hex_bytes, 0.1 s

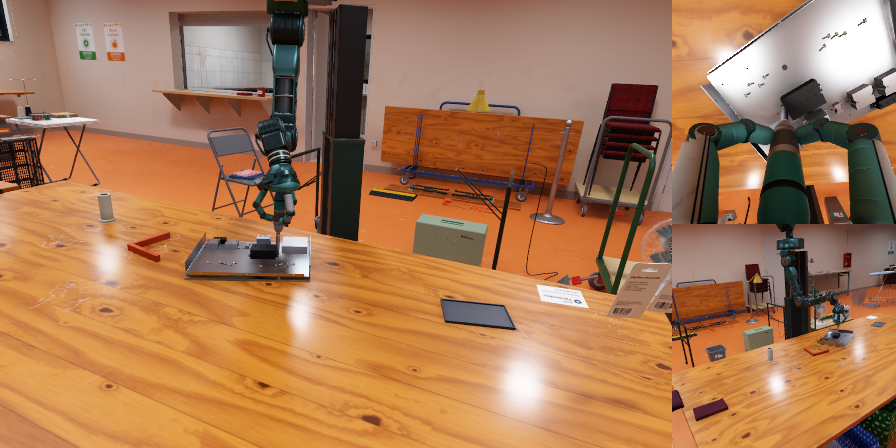R -135 380 1060, -4 100 -2, -53 -1 85, 24, tips 0 -20 135, 19 11 136, -16 10 136. Base. Camera 494, 2 34 94, 100 -5 0

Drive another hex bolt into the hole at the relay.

7F17F87E6800800800F06800800800800800800800800800800800800
